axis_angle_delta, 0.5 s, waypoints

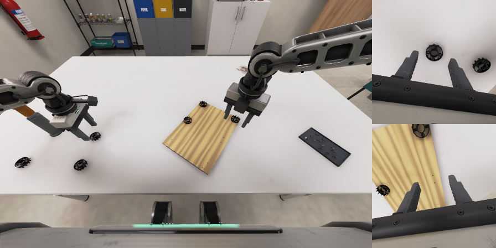R 402 -178 111, 1 0 -100, -58 -81 0, 56. L 398 382 49, 0 0 -100, -100 -7 0, 60. Base. Head 0 52. Camera 115 0 452, 62 0 -79, 0 -100 0

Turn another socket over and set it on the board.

left position: -0.1 0.1 -3.5; rotation: -0.55 0.07 -0.83 0.9; gripper: 5.4
base: 0.0 0.0 0.0
head: 0.1 -0.1
